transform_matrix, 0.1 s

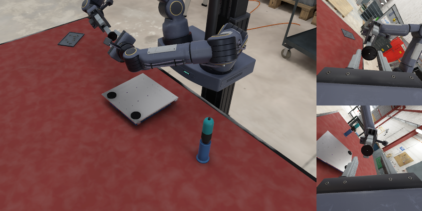R 474 -155 255, 21 98 -2, 47 -8 88, 58. L 485 -77 250, -20 -98 -9, -71 8 70, 40. Base. Camera 1029 912 872, -46 -58 -67, -79 62 0
right matrix: -0.859 0.465 0.214 0.474 0.200 -0.081 0.977 -0.155 0.471 0.882 -0.024 0.255; gripper: 0.058
left matrix: 0.674 -0.711 -0.202 0.485 -0.204 0.084 -0.975 -0.077 0.710 0.699 -0.089 0.250; gripper: 0.040
base: 0.000 0.000 0.000

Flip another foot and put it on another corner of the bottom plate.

right matrix: -0.866 0.456 0.206 0.465 0.246 0.029 0.969 -0.190 0.435 0.890 -0.137 0.251
left matrix: 0.622 -0.757 -0.199 0.478 -0.310 -0.005 -0.951 -0.058 0.719 0.654 -0.238 0.238; gripper: 0.030
